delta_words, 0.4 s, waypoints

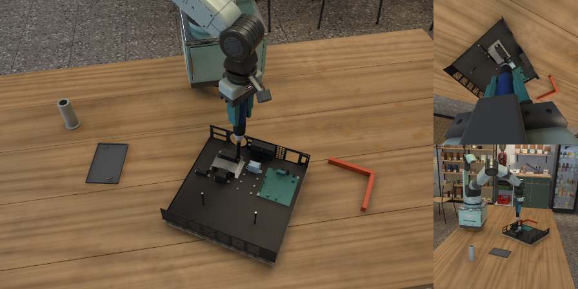R 42 664 652, 0 100 0, 75 0 66, 32. Camera 892, -2 76 64, 100 2 0

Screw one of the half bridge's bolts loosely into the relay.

R right 2 up 12 near 2 tipaway 0 close 31
